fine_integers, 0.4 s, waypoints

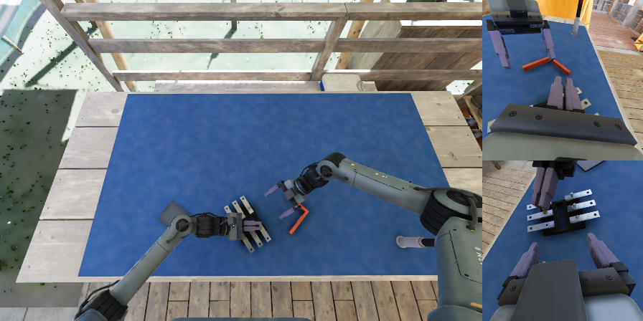R 343 -141 108, -38 64 -67, 86 50 -1, 94. L 260 -65 113, 3 -94 -34, -100 -1 -6, 8. Base. Head 0 68. Camera 217 0 904, 37 0 -93, 0 -100 0
34275,-14137,10751,-11806,-20431,-5177,9388,25968,-6503,11271,14503,-14978,10841,809,0,0,0,-2,11874

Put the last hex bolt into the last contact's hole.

34318,-14058,10772,-11803,-20431,-5195,9388,25745,-8320,8419,14456,-13994,10773,648,1,1,0,-11,11873
